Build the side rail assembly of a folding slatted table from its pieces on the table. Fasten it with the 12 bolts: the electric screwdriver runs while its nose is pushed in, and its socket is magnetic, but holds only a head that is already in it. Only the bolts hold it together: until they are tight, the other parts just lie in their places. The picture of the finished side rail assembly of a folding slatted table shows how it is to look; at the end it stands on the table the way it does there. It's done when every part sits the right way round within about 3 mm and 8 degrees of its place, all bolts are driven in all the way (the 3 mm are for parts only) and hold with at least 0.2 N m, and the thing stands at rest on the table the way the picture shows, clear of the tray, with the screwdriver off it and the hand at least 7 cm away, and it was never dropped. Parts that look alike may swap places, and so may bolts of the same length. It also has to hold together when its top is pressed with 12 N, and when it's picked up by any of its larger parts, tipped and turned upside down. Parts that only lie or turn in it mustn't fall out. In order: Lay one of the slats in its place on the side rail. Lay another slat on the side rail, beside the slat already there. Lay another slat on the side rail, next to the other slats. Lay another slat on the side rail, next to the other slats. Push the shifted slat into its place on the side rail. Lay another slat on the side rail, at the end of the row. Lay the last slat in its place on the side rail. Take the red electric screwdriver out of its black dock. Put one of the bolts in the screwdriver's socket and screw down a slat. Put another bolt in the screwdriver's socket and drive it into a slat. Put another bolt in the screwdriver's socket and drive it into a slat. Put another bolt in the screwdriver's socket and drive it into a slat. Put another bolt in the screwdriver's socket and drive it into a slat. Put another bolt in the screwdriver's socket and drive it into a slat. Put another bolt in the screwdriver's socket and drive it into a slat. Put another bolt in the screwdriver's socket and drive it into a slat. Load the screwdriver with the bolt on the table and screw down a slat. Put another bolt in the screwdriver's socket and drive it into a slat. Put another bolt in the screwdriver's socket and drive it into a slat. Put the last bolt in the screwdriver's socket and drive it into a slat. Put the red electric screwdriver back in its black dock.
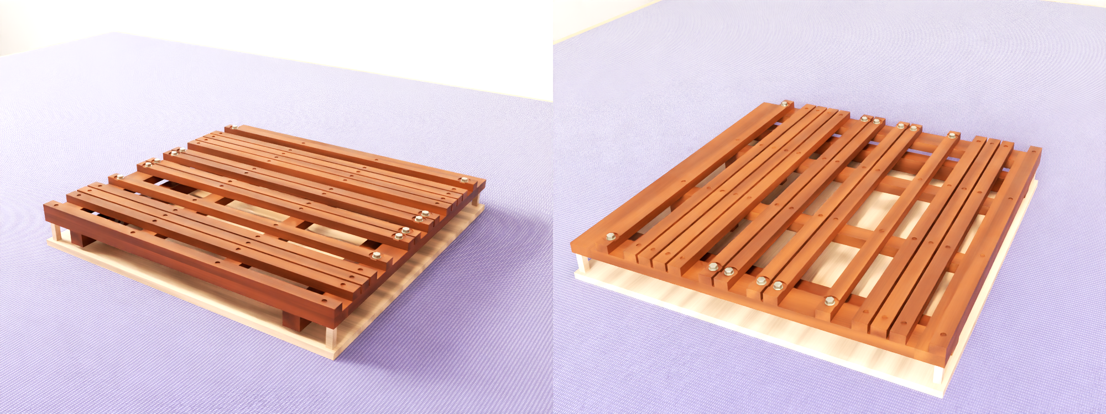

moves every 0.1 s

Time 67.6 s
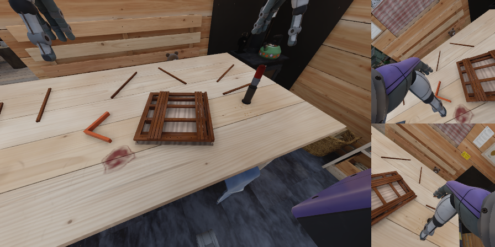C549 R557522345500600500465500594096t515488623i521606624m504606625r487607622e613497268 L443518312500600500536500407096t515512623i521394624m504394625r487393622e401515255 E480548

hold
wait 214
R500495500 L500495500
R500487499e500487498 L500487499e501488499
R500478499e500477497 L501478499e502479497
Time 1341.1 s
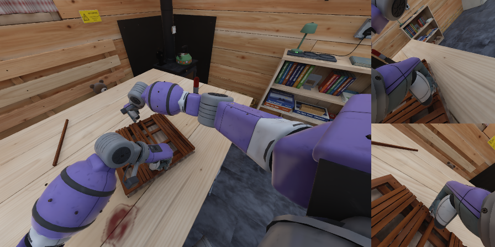C545 R433611367500600500423500563000t521544580i517548625m506544575r490540566e521558323 L479611303499600500419499441000t521456580i517452624m506456574r490460566e423585231 E463545

Li499500500
hold
Li500499501
hold
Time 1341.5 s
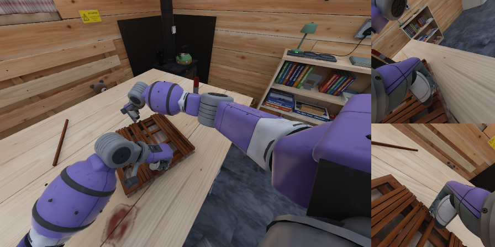C545 R433611367500600500423500563000t521544580i517548625m506544575r490540566e521558323 L479612303499600500419499441000t521456580i517453624m506456574r490460566e423585231 E463545

hold
hold
Li500499501
Li499499501
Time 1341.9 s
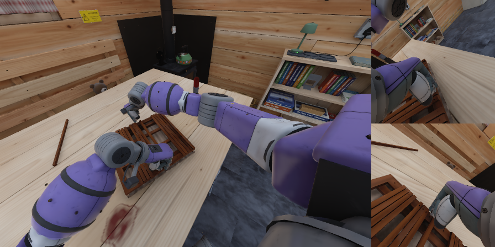C545 R433611367500600500423500563000t521544580i517548625m506544575r490540566e521558323 L479611303499600500419499441000t521456580i517452625m506456574r490460566e423585231 E463545

hold
Li500501500
hold
Li500501500
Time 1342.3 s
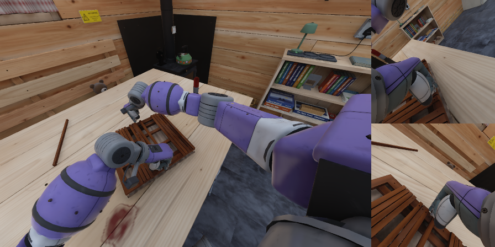C545 R433612367500600500423500563000t521544580i517548625m506544575r490540566e521558323 L479612303499600500419499441000t521456580i517453624m506456574r490460566e423585231 E463545

hold
Li500499500
hold
hold
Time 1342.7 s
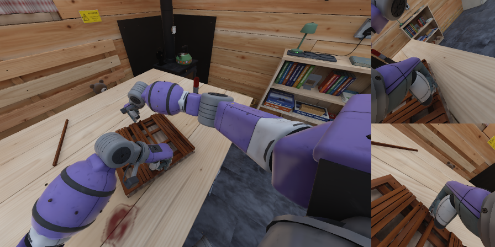C545 R433612367500600500423500563000t521544580i517548625m506544575r490540566e521558323 L479612303499600500419499441000t521456580i518453624m506456574r490460566e423585231 E463545

hold
hold
hold
Li499497501
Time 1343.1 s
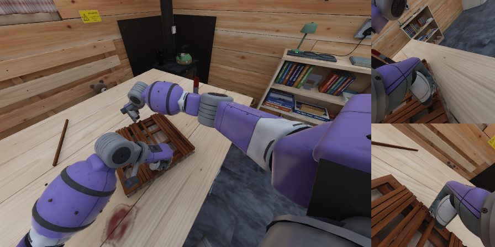C545 R433611367500600500423500563000t521544580i517548625m506544575r490540566e520558323 L479612303499600500419499441000t521456580i518452624m506456574r490460566e423585231 E463545

hold
Li500500501
hold
hold
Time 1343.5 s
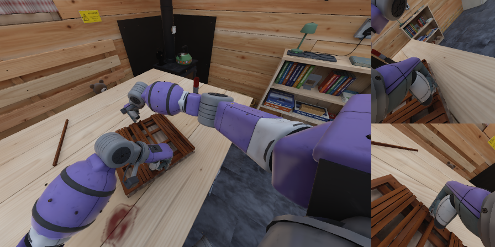C545 R433611367500600500423500563000t521544580i517548625m506544575r490540566e520558323 L479612303499600500419499441000t521456580i517452625m506456574r490460566e423585231 E463545

hold
hold
hold
hold
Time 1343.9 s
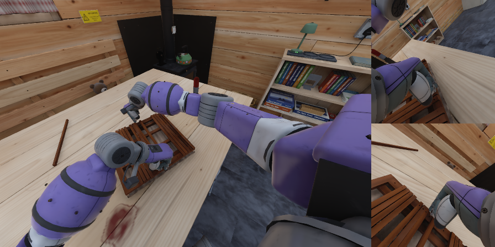C545 R433611367500600500423500563000t521544580i517548625m506544575r490540566e521558323 L479612303499600500419499441000t521456580i518453624m506456574r490460566e423585231 E463545

hold
hold
hold
hold
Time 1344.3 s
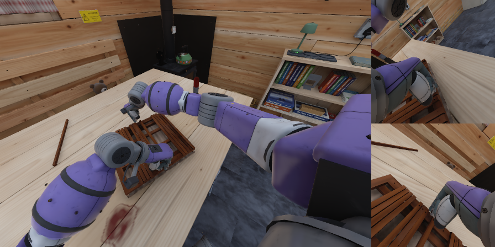C545 R433611367500600500423500563000t521544580i517548625m506544575r490540566e521558323 L479611303499600500419499441000t521456580i518453624m506456574r490460566e423585231 E463545

hold
hold
hold
hold
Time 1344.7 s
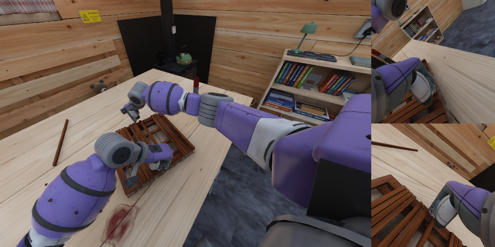C545 R433611367500600500423500563000t521544580i517548625m506544575r490540566e521558323 L479612303499600500419499441000t521456580i518453624m506456574r490460566e423585231 E463545

hold
hold
hold
hold
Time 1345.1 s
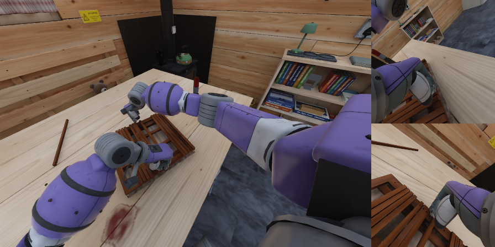C545 R433612367500600500423500563000t521544580i517548625m506544575r490540566e521558323 L479612303499600500419499441000t521456580i518453624m506456574r490460566e423585231 E463545

hold
hold
hold
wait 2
Li499498501
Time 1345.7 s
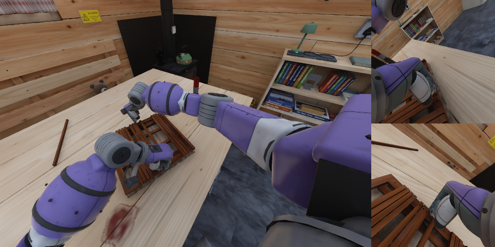C545 R433612367500600500423500563000t521544580i517548625m506544575r490540566e521558323 L479612303499600500419499441000t521456580i518453624m506456574r490460566e423585231 E463545

hold
hold
hold
hold
Li500501500
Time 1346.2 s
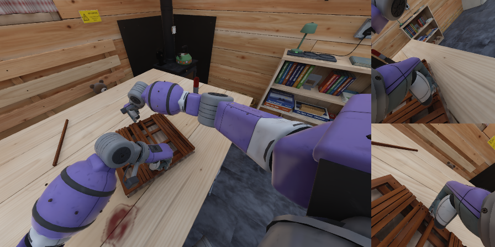C545 R433611367500600500423500563000t521544580i517548625m506544575r490540566e521558323 L479612303499600500419499441000t521456580i517452625m506456574r490460566e423585231 E463545

hold
hold
hold
hold
